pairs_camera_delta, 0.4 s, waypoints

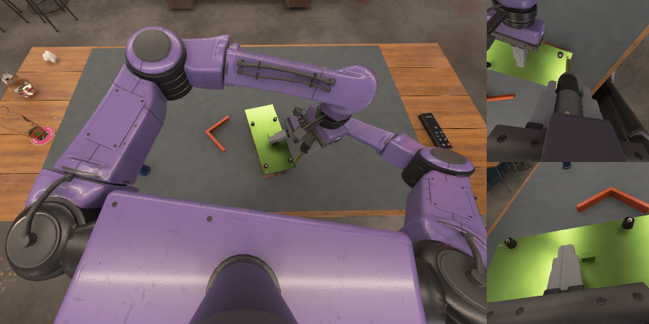R 116 -90 720, -85 37 37, -24 -90 35, 0. L 193 -56 517, -1 36 93, 38 86 -33, 33. Base. Camera 726, 0 -36 -93

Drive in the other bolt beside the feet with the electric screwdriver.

R: position x=+0 y=+2 z=+4 rotation rx=+0.0 ry=+0.5 rz=-0.2 grip=+1 | L: position x=-2 y=+1 z=+13 rotation rx=-0.1 ry=+0.2 rz=+0.0 grip=-10 | base forward=+0 left=+0 turn_left=+0.0
